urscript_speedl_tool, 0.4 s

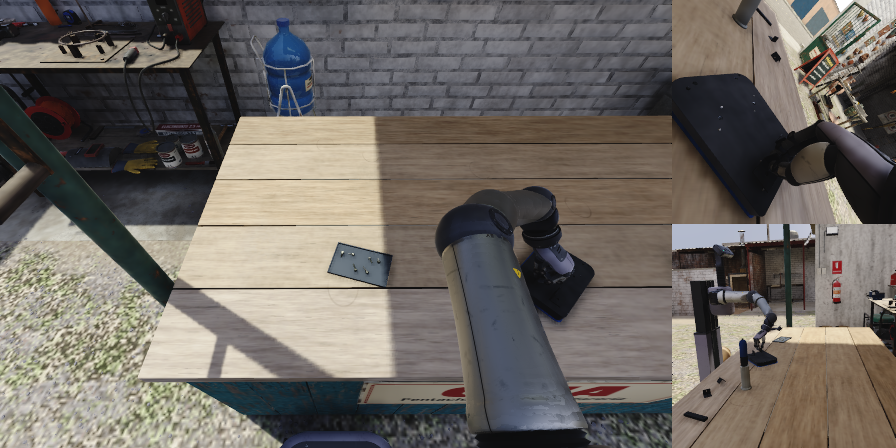R 466 583 335, 1 100 -2, 74 -2 -68, 0, tips 12 34 104, 20 45 105, 5 43 105, -9 36 47. Base. Head 0 50. Camera 634, 0 77 64, 100 0 0

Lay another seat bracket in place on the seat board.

speedl(in_tool([0.001, 0.002, 0.008, 0.02, -0.02, -0.02]), a=5)
rq_move(255)
set_thumb([0.000, 0.000, 0.000])
set_index([0.000, 0.000, 0.000])
set_middle([0.000, 0.000, 0.000])
set_ring([0.000, 0.000, 0.000])
set_base([0.000, 0.000, 0.000])
set_head([0.00, 0.00])
